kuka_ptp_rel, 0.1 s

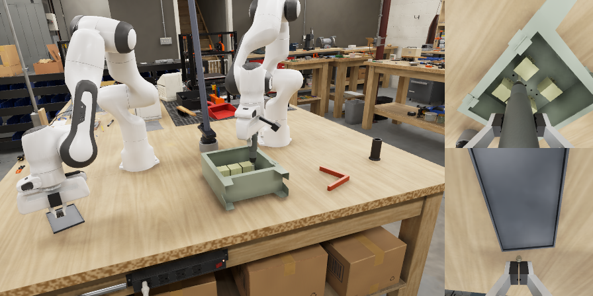R joints 0 25 -27 138 48 21 96, 469 -624 56, 11 3 -99, -24 97 0, 2. L joints 45 0 -7 144 1 37 -98, 425 74 182, -1 0 -100, 70 -72 -1, 37. Camera 1412 -333 582, -89 26 -37, 30 95 -5

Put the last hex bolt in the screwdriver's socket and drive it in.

R: PTP_REL {A1 -0.90, A2 -0.55, A3 1.66, A4 -0.16, A5 -0.89, A6 0.16, A7 -5.88}
R: GRIP(0.0)
L: GRIP(27.1)
